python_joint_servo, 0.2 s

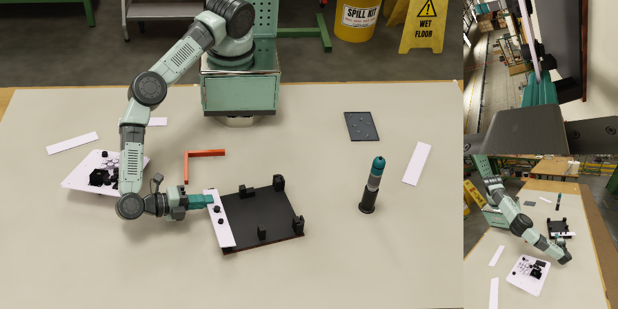R joints 47 101 50 48 1 96 -39, 475 -102 62, -25 95 -20, 5 -20 -98, 3. Camera 1419 -57 1168, -71 2 -70, 2 100 0
arm.servo_j([0.824, 1.760, 0.881, 0.841, 0.018, 1.675, -0.681])
arm.gripper.move(0.003)

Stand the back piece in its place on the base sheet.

arm.servo_j([0.831, 1.744, 0.882, 0.863, 0.021, 1.665, -0.676])
arm.gripper.move(0.000)
